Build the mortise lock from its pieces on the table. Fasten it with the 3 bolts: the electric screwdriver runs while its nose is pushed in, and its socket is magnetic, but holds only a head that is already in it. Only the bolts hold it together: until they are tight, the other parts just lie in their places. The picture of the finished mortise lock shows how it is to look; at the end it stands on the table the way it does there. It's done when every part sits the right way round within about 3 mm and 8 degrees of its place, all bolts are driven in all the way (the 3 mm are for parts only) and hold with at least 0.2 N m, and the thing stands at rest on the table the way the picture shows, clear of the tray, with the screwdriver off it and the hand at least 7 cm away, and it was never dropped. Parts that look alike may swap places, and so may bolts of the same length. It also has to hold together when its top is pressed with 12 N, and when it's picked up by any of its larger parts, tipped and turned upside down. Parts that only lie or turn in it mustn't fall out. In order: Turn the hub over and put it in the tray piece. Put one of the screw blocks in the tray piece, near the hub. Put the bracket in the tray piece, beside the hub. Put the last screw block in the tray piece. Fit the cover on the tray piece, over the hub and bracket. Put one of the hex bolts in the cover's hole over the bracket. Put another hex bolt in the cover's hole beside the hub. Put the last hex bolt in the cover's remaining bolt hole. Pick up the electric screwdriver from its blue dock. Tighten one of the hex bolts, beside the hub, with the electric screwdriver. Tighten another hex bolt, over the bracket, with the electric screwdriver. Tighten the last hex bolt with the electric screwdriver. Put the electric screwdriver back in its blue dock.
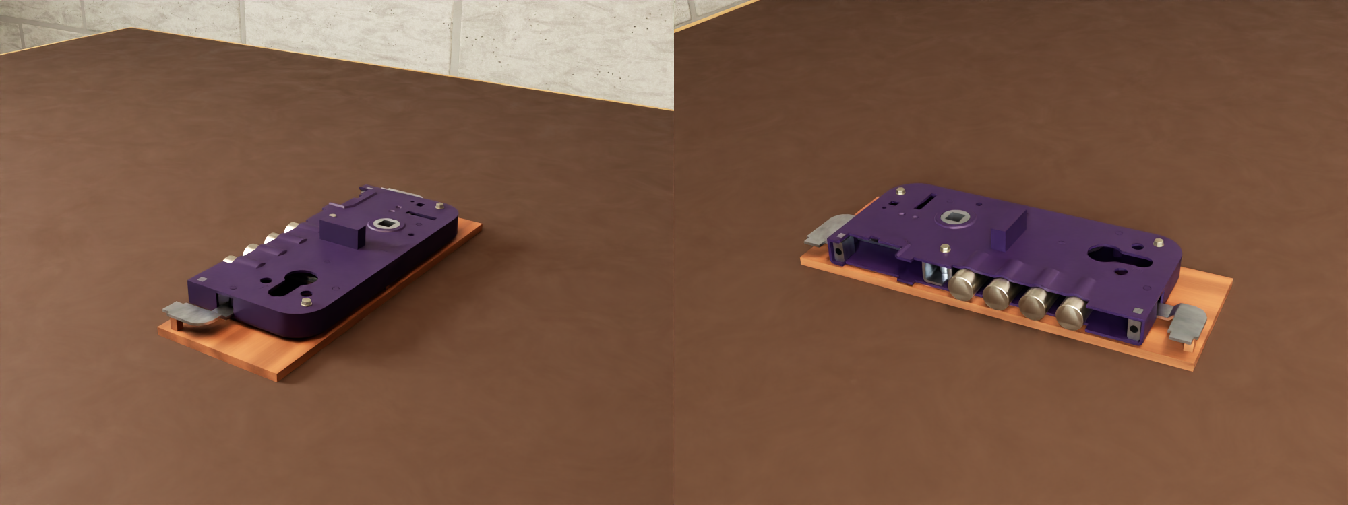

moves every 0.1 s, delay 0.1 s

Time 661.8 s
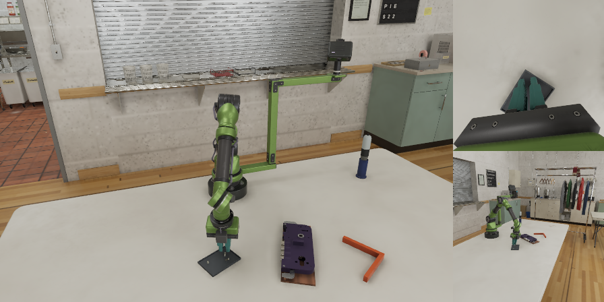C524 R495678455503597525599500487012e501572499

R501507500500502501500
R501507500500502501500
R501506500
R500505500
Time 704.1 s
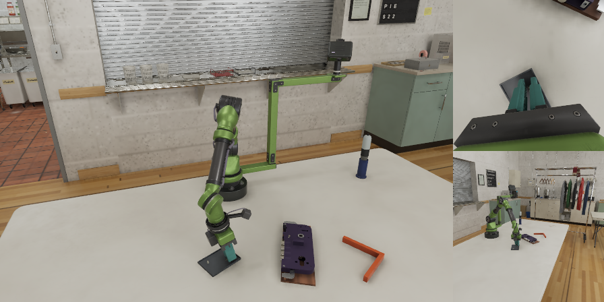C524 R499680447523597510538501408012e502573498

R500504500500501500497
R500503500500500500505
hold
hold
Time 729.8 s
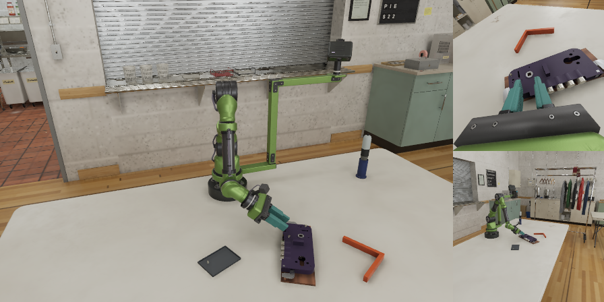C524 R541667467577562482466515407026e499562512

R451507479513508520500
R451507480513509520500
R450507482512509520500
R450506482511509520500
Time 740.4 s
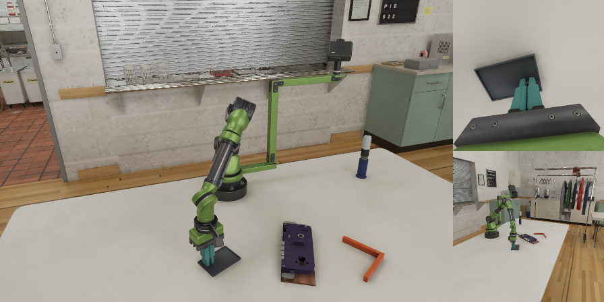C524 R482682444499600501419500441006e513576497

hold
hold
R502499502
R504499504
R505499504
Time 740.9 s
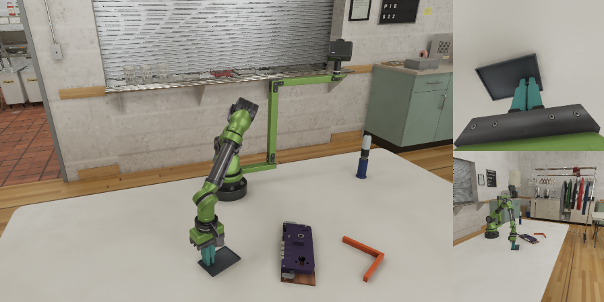C524 R483682445499600500419500441006e514576497

R505500504
R503500503
R501501501500500500510
hold
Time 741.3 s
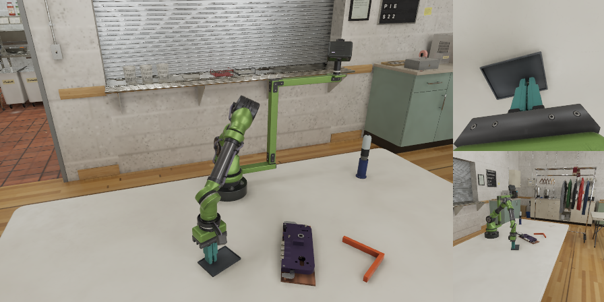C524 R484681446499600500419500441006e514575498

hold
hold
hold
R500498500
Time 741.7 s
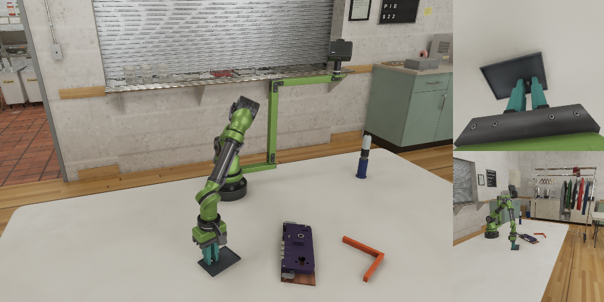C524 R484682446499600500419500441016e514575498

R500495500500500500510
R500493500
R500494500
R500495500
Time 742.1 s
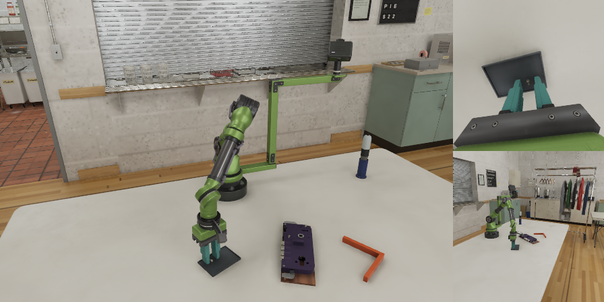C524 R484680446499600500419500441026e514574499

R500496500
hold
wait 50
R501499499
R502497498
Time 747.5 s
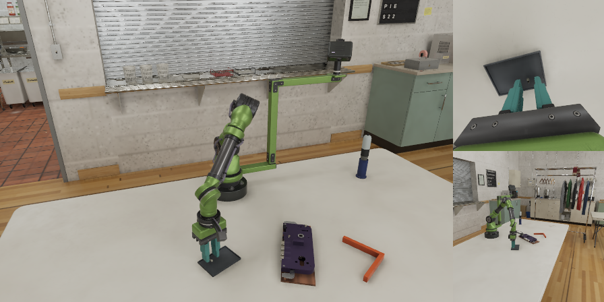C524 R484678446499600500419500441026e514574500

R503497496499500499500
R505499493498500498500
R505502493498501499500
R503504495
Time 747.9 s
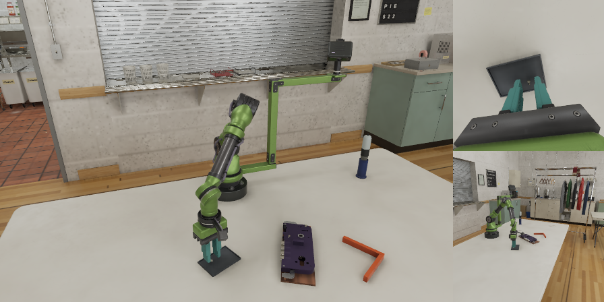C524 R486678444501600499419500441026e515574500

R502503497499500499500
hold
hold
hold
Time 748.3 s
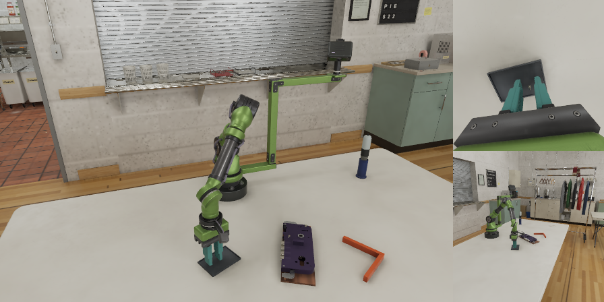C524 R486679443502600498419500441026e514574499

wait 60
R500501500500499500495
R500504500500497500500
R500506501500496500500
R500506501499495500500
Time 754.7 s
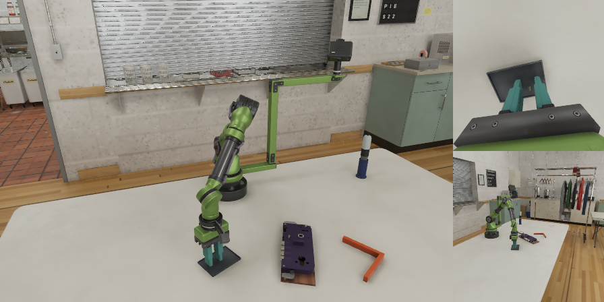C524 R486680443502600498421500438021e514575499

R500506501499496500495
R500505500
R500503500500499500495
hold
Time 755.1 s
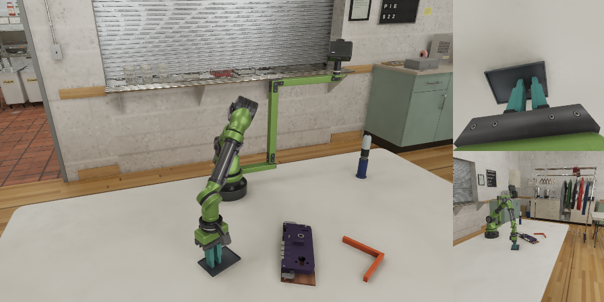C524 R486682443502600497424500435011e513575498

R500501500500500500497
hold
R499501499500500501497
hold
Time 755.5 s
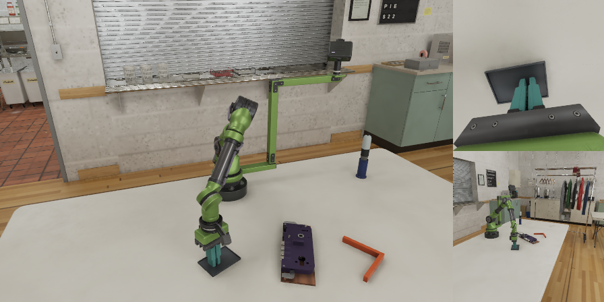C524 R486682443502600497424500435006e513575498

hold
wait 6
Re505503499
hold
hold
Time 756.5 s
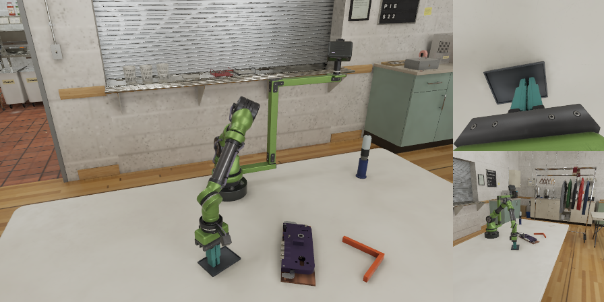C524 R486682443501600497424499435006e515576498

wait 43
R500499500
R501494500
R503487499500499498500
R508480499499498496500
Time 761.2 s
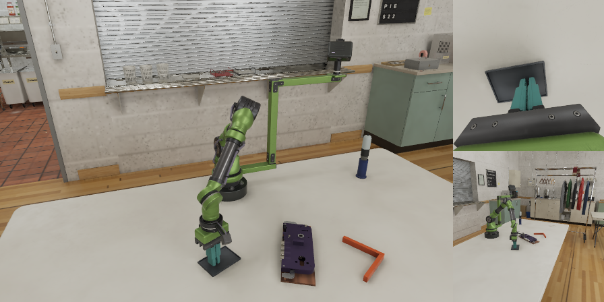C524 R487679443503600497424500435006e515575499

R517480497499495492500
R530486495498490487500
R540492493497487482500
R546496493496486479500
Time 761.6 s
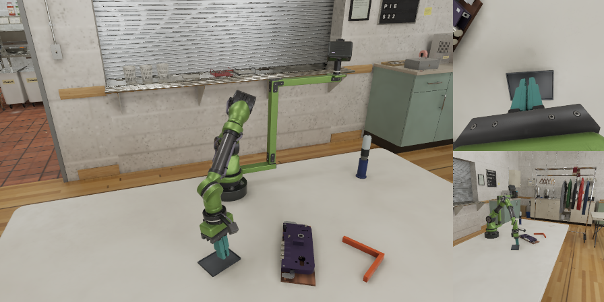C524 R499673441521598496434511425006e510571502

R549497492494485477500
R550496492493485477500
R550495491491486477500
R551496490490487477500
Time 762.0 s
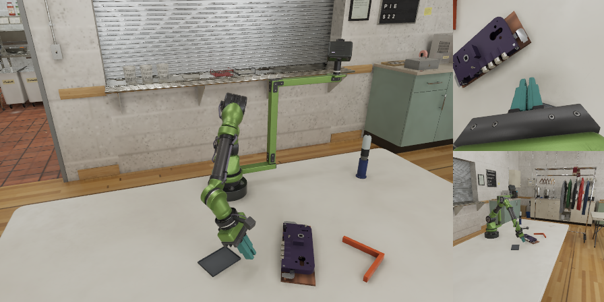C524 R518671438550587496455521413006e505572500

R550497491489488477500
R549496492488488477500
R548494492487489478500
R548494492486491478500
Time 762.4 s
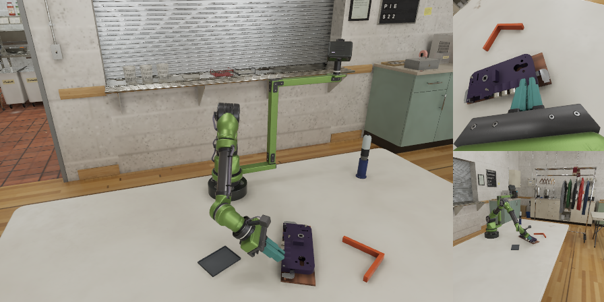C524 R542669434579560495482515403006e499579492

R545496492486493479500
R537499493488494482500
R527501494491496487500
R515503497495498493500
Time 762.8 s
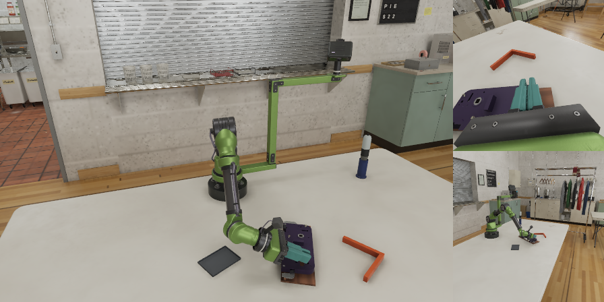C524 R559668431593536495494501400006e497589485

R506503499498500497500
hold
hold
hold
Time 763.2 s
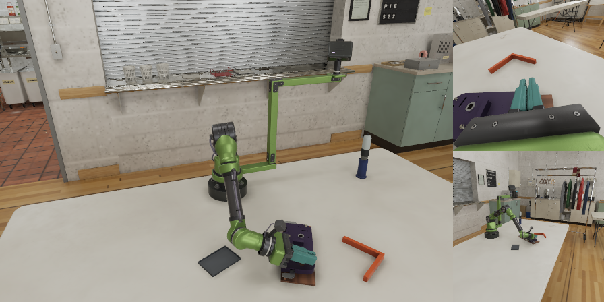C524 R560669431594534494494499400006e497591485

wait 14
R500502500500500499500
R500504501
R500505501500500498500
R500504500
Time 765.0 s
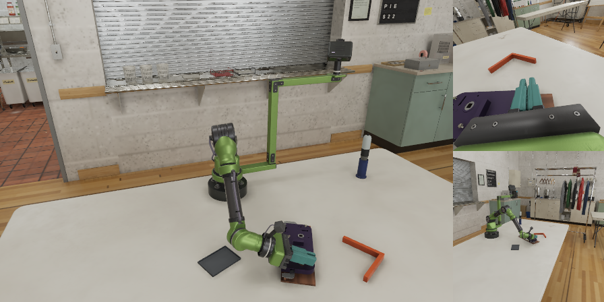C524 R560670431595532494494500400006e496592484

R500503500
R500502500
R500503500
R500503500
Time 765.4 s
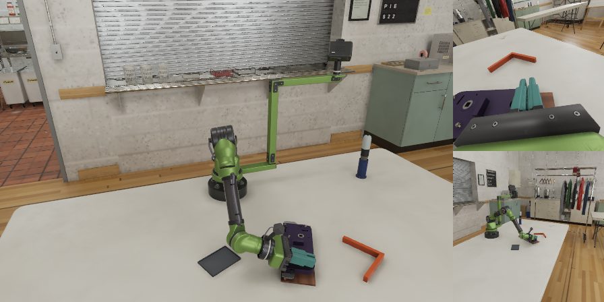C524 R560671431595532494494500400006e496593483

hold
R500501500
R500501500
hold
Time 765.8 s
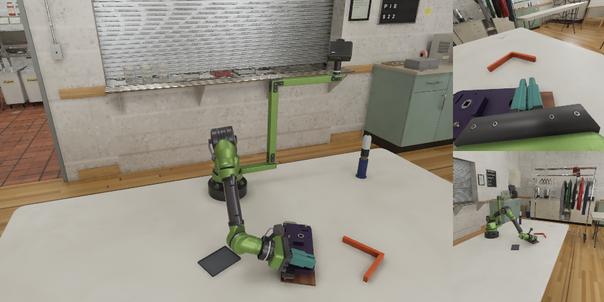C524 R560672431595532494494500400006e496594483

hold
hold
hold
hold
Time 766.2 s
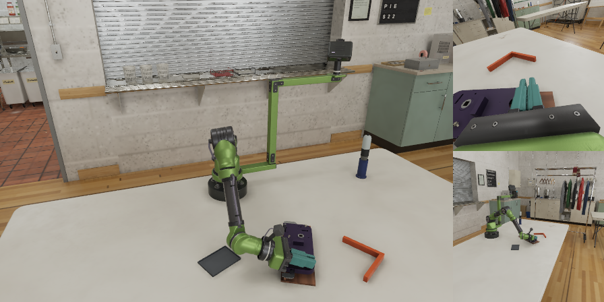C524 R560672431595532494494500400006e496594483

hold
hold
hold
R500501500500500499507
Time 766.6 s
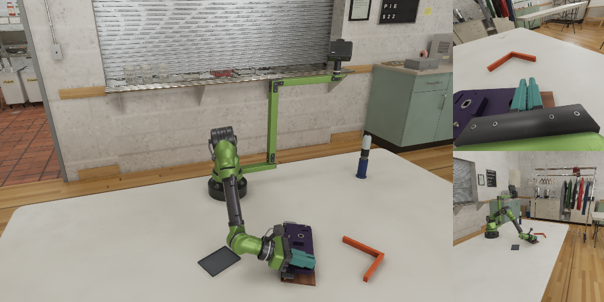C524 R560672431595532494494500400006e496594483

hold
hold
hold
hold
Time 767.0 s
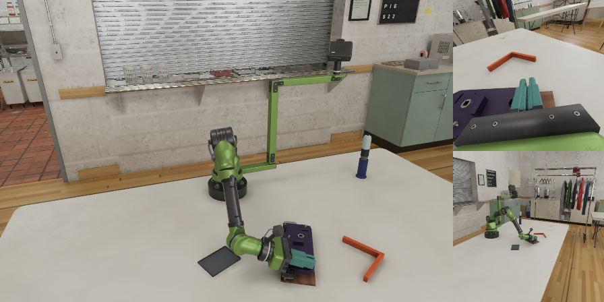C524 R560672431595531494494500400012e495594483

hold
hold
R500498500
R500495500500500500509
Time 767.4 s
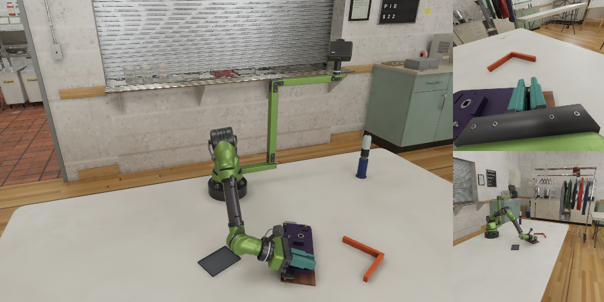C524 R560672431595531494494500400013e496594483

R500492500
R500490500
R500489500
R500490500
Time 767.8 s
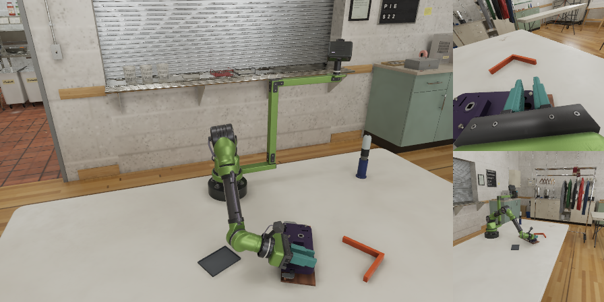C524 R560668431595531494494500400022e496591484

R500494500
hold
hold
hold
